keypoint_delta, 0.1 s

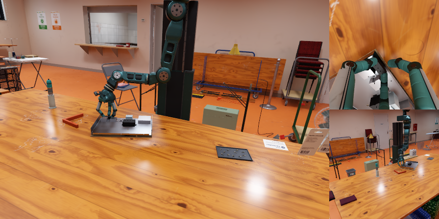R -319 462 1151, 1 100 0, 86 -1 52, 31, tips 0 -27 151, 16 9 149, -23 13 151. Base. Camera 494, 2 34 94, 100 -5 0

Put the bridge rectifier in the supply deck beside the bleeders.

R499499500514500508485500491t500506498i497499500m508495497 B500500500
